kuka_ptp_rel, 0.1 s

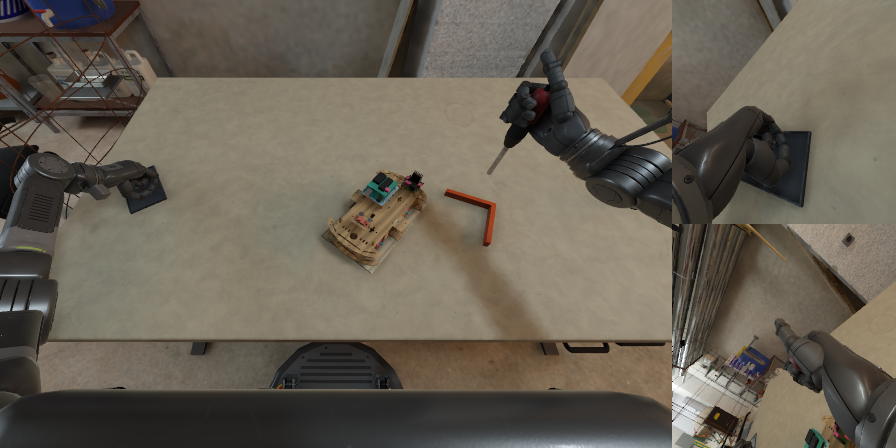R joints 75 82 -89 106 50 25 120, 510 -282 324, 25 96 7, 96 -26 8, 0, tips 66 94 79, 21 36 75, 5 30 65, -11 30 65, -30 56 80. L joints 38 46 -10 49 77 -61 -56, 555 520 8, 8 -4 -100, -91 40 -9, 0, tips 18 -40 106, 19 -54 107, 6 -44 69, -10 -41 61, -22 -39 56. Torso joints 275. Base. Head 0 55. Camera 90 0 590, 53 0 -85, 0 -100 0

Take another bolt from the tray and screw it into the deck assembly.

L: PTP_REL {A1 -0.08, A2 0.28, A3 0.03, A4 0.66, A5 -0.06, A6 -0.27, A7 0.57}
